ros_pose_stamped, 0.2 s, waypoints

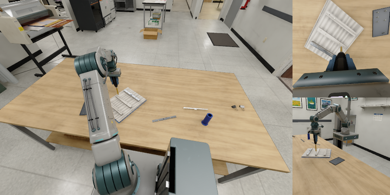R 303 -595 191, 0 1 -100, 99 15 0, 29. Base. Head -80 47. Camera -62 71 786, 12 -67 -73, -98 -17 0
pose: {position: {x: 0.3034, y: -0.5949, z: 0.1912}, orientation: {x: -0.653, y: -0.758, z: -0.004, w: 0.005}}
gripper: {position: 0.0294}
base: {forward: 0.0000, left: 0.0000, turn_left: 0.000}
head: {pan: -1.395, tilt: 0.816}

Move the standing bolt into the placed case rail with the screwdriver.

pose: {position: {x: 0.2858, y: -0.6389, z: 0.1920}, orientation: {x: -0.653, y: -0.758, z: -0.002, w: 0.003}}
gripper: {position: 0.0195}
